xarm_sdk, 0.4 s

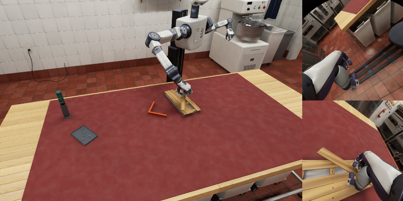R 418 -593 66, -4 2 -100, 84 55 -2, 11, tips 17 29 106, 18 64 108, 7 45 63, -10 43 56, -22 42 51. L 117 733 92, -1 0 -100, -82 58 0, 17, tips 17 -24 106, 17 -70 108, 6 -43 74, -10 -40 66, -21 -39 59. Base. Camera 1014 -1553 833, -56 58 -59, 72 70 0
right.set_servo_cartesian([417.6, -593.1, 66.3, -178.7, -2.1, 123.2])
right.set_gripper_position(94)
right.move_thumb(17.2, 28.9, 106.5)
right.move_index(17.9, 64.3, 107.6)
right.move_middle(6.6, 44.8, 62.8)
right.move_ring(-10.0, 42.9, 55.9)
right.move_little(-21.8, 42.2, 51.0)
left.set_servo_cartesian([116.8, 733.4, 91.5, 179.8, -0.2, -125.1])
left.set_gripper_position(151)
left.move_thumb(17.0, -24.5, 106.2)
left.move_index(16.9, -69.7, 107.9)
left.move_middle(6.5, -43.4, 74.1)
left.move_ring(-9.7, -39.9, 66.2)
left.move_little(-20.8, -38.9, 59.1)
base.move(0.0, 0.0, 0.0)

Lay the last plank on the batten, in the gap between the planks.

right.set_servo_cartesian([398.1, -575.9, 56.8, -178.3, -2.9, 148.9])
right.set_gripper_position(0)
right.move_thumb(17.1, 33.8, 104.3)
right.move_index(18.7, 57.7, 105.3)
right.move_middle(6.6, 44.6, 63.4)
right.move_ring(-10.1, 43.2, 55.6)
right.move_little(-21.4, 42.3, 51.2)
left.set_servo_cartesian([116.9, 733.4, 91.6, 179.8, -0.2, -125.1])
left.set_gripper_position(152)
left.move_thumb(16.9, -24.4, 106.1)
left.move_index(16.3, -69.8, 107.9)
left.move_middle(6.4, -43.4, 74.2)
left.move_ring(-9.7, -39.9, 66.3)
left.move_little(-20.8, -38.8, 59.2)
